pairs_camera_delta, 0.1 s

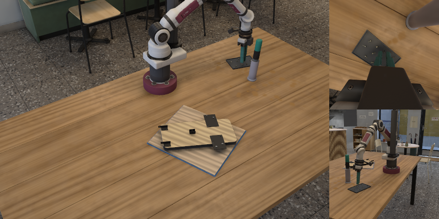R 422 -268 1849, 7 79 61, -63 51 -59, 11. Camera 1045, 0 -76 -65

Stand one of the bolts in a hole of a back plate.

position x=-6 y=+7 z=+11 rotation rx=+0.0 ry=-1.1 rz=-1.0
